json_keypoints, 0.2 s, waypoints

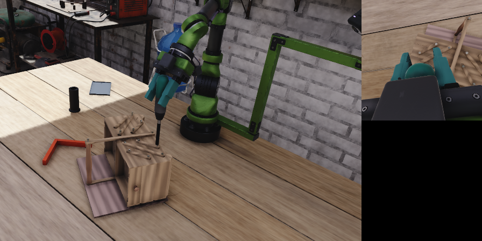R 414 106 321, 62 1 -79, 1 -100 0, 37. Camera 1016 626 708, -71 -51 -49, -63 77 12
{"arm": {"points": [340.4, 104.2, 416.0, 413.9, 134.2, 321.5, 414.7, 77.0, 321.3]}}

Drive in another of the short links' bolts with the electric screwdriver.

{"arm": {"points": [340.5, 104.0, 413.2, 413.9, 128.9, 318.6, 414.5, 81.7, 318.5]}}
